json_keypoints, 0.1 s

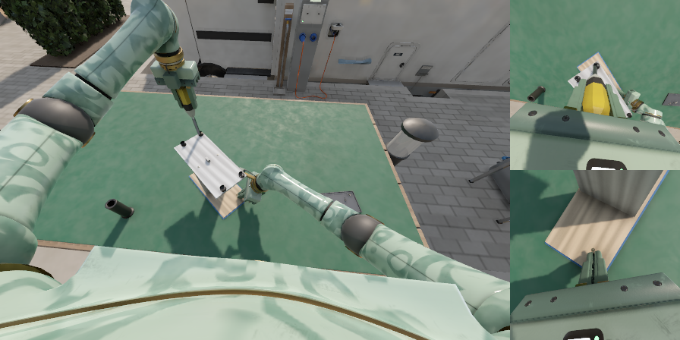R 407 95 21, 0 57 -82, 100 1 1, 2. L 568 267 335, 1 0 -100, 1 -100 0, 33. Base. Head 5 57. Camera 112 7 677, 54 5 -84, 9 -100 0
{"right": {"points": [406.9, 26.0, 119.7, 396.0, 94.6, 21.3, 417.8, 94.8, 21.4]}, "left": {"points": [567.3, 266.7, 455.4, 568.2, 240.6, 335.4, 567.8, 293.3, 335.5]}, "base": [0.0, 0.0, 0.000], "head": [0.094, 0.991]}

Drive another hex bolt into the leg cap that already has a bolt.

{"right": {"points": [406.7, 25.8, 117.6, 396.6, 93.9, 18.9, 416.6, 94.1, 19.0]}, "left": {"points": [566.9, 265.7, 454.8, 567.7, 256.0, 334.8, 567.5, 276.0, 334.9]}, "base": [0.0, -0.1, 0.000]}
